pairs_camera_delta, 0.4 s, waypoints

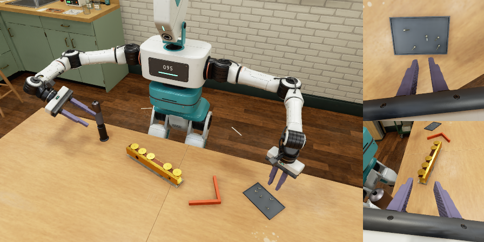R -409 -10 1065, 81 53 26, -33 78 -54, 50. L 388 264 1001, -2 77 64, -66 -49 57, 25. Base. Camera 895, 2 -77 -64

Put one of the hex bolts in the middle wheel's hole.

R: position x=+0 y=+0 z=+0 rotation rx=+0.1 ry=-0.1 rz=+0.1 | L: position x=-24 y=+9 z=-11 rotation rx=+0.0 ry=-0.7 rz=-0.6 grip=-5 | base forward=+0 left=+0 turn_left=+0.0
